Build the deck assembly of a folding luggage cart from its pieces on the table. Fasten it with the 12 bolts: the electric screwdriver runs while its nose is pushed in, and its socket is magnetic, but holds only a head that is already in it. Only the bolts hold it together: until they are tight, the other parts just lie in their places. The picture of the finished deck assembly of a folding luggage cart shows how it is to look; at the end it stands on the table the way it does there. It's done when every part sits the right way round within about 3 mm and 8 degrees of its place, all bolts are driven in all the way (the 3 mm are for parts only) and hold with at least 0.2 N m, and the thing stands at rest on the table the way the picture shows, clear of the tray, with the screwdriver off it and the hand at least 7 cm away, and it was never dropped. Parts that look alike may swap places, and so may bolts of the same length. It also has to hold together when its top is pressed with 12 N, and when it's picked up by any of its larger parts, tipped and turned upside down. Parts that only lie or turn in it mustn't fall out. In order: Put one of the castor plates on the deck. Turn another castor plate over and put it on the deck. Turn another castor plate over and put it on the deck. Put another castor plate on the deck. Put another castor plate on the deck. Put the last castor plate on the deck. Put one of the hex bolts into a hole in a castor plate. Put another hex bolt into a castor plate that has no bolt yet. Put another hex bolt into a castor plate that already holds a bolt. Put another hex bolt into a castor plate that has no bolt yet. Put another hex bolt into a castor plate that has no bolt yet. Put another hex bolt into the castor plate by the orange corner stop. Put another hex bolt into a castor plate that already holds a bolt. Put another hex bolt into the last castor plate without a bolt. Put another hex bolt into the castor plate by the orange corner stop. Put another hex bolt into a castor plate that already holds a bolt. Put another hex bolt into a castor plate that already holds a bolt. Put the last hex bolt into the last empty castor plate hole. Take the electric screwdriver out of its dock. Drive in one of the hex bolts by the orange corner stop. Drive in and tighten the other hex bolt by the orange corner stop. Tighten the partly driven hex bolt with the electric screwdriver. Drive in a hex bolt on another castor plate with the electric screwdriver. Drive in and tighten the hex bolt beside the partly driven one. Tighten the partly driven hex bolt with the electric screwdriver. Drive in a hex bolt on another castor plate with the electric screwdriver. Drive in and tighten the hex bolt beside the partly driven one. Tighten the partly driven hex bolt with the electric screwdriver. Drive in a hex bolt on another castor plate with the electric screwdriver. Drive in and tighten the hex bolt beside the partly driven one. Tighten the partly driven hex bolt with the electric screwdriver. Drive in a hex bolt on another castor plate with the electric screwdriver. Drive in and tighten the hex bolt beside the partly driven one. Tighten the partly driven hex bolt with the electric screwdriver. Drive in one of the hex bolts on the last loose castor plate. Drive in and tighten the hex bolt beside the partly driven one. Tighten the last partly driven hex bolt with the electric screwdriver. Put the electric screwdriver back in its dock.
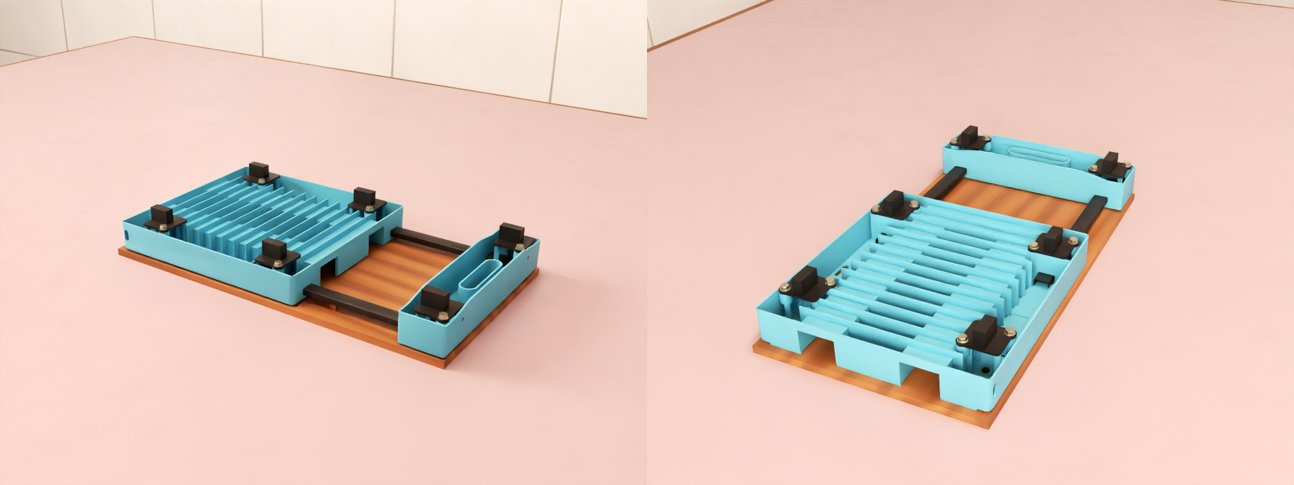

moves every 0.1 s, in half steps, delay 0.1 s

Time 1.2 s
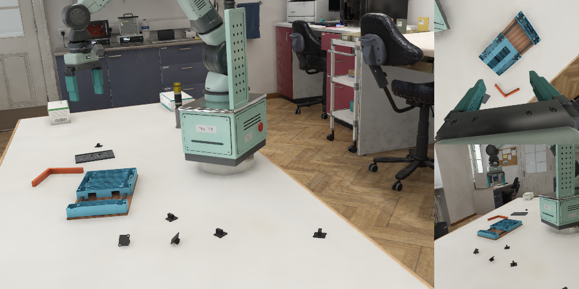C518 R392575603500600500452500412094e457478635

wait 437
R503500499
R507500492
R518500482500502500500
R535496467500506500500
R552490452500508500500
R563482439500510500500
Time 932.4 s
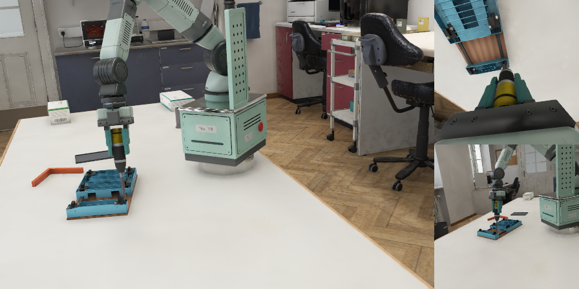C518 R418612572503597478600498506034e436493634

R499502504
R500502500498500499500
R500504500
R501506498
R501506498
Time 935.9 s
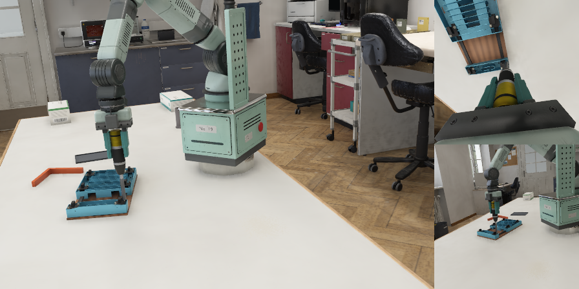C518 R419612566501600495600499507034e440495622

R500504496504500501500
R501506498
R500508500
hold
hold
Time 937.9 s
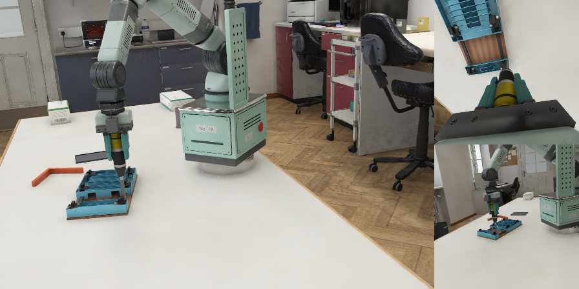C518 R420613564500600500600500507034e441496618

hold
hold
hold
R500506500
hold
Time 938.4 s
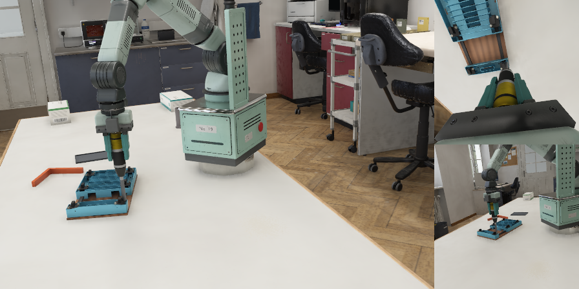C518 R420613564500600500600500507034e441496618

hold
hold
hold
hold
R500506500
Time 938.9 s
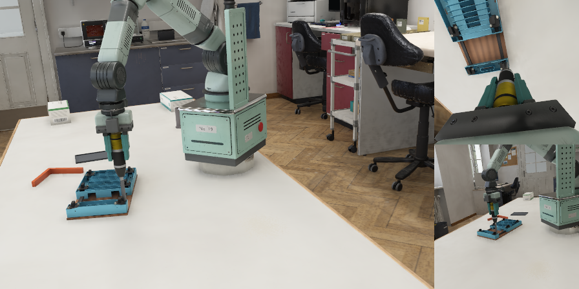C518 R420613564500600500600500507034e441496618

hold
hold
hold
R499506502
hold
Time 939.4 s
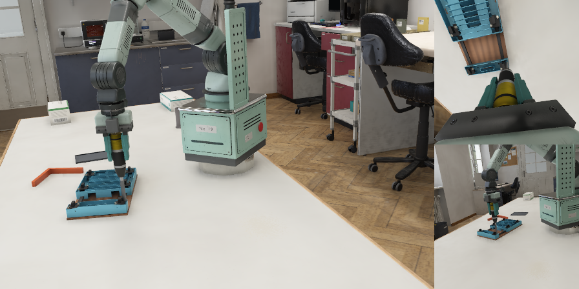C518 R420613564500600500600500508034e441497618

hold
hold
R500506500
hold
hold
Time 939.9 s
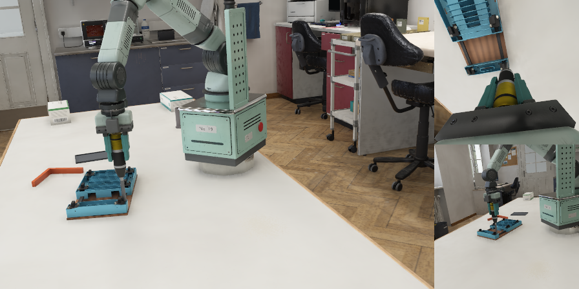C518 R420613564500600499600500507034e441496618

hold
hold
hold
hold
R500504500
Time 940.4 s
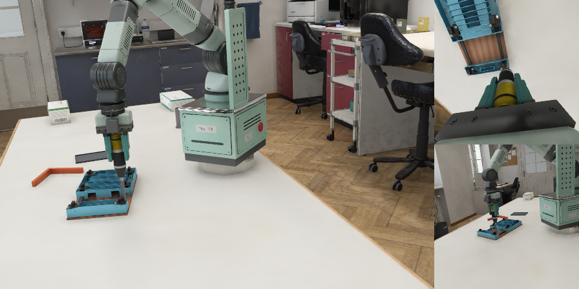C518 R420613564500600500600500507034e441497618

R500502500
R500500500
R500498500
R500498500
hold
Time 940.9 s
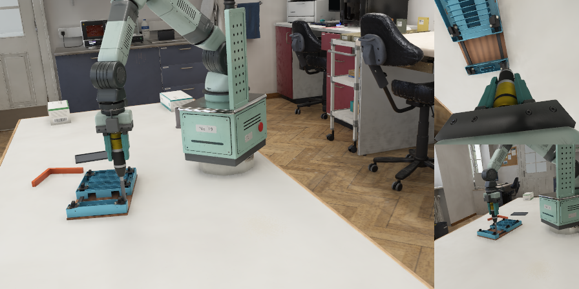C518 R420613564500600500600500507034e441496618

hold
hold
hold
hold
hold
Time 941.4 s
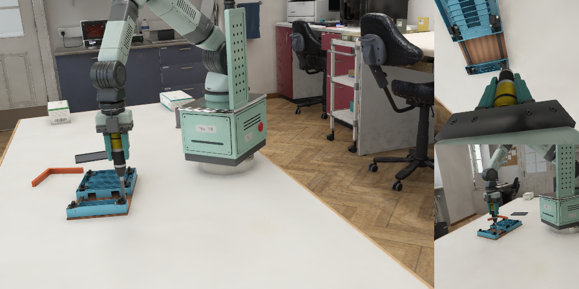C518 R420613564500600499600500507034e441496618

hold
hold
hold
hold
hold
